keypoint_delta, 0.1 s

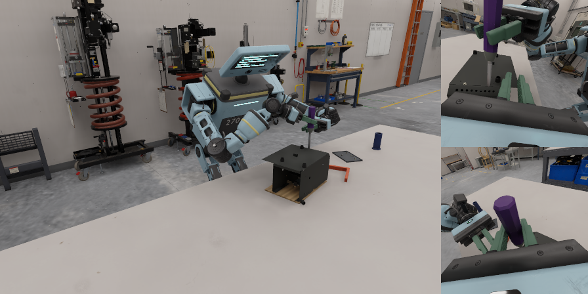R 414 337 1213, 93 37 -4, -4 0 -100, 27. L 409 400 1289, -82 14 -56, -57 -1 82, 14. Base. Camera 624, -1 35 94, 100 4 0

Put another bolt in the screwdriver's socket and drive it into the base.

R501503501499502472501502527 L500501500501499499501499499 B500500500
